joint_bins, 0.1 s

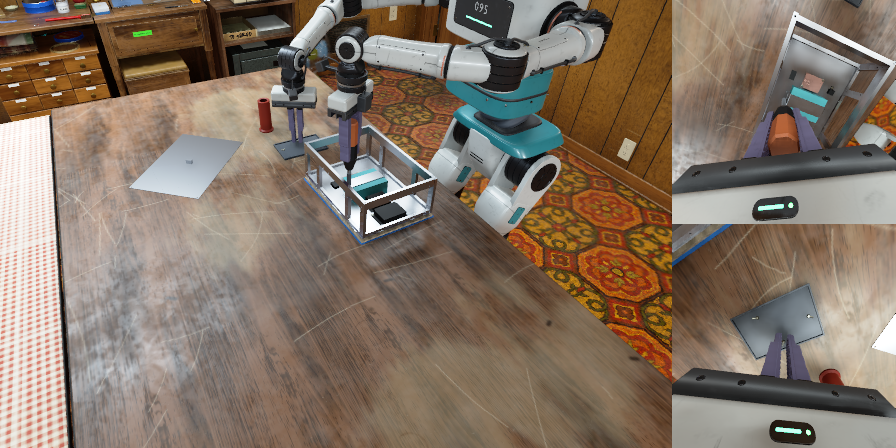R joints 84 32 -104 65 -89 76 -24, 561 -265 784, -4 -6 -100, 85 -53 0, 10. L joints 91 15 -89 64 -89 91 -9, 566 85 924, 0 0 -100, -85 -52 0, 34. Torso joints 342. Base. Camera 1041 937 1522, -35 -68 -65, -89 46 0

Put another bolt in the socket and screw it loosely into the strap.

127 127 128 127 128 128 127 20 128 128 128 129 128 128 129 47 128 128 128 128
